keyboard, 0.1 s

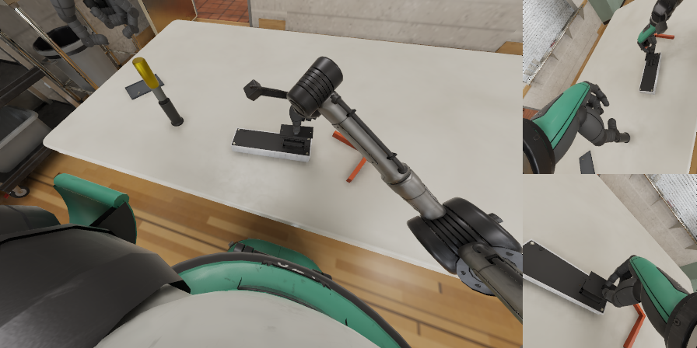R 79 371 335, 2 100 -1, 21 1 98, 0, tips 15 38 124, 16 57 125, 7 44 66, -10 42 59, -21 40 54. L -282 168 379, 0 100 0, -85 0 -52, 16, tips 17 -25 106, 17 -68 108, 6 -43 74, -10 -41 66, -21 -40 59. Base. Head 19 54. Camera 484, -5 89 46, 100 5 0

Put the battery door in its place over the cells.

R> f8
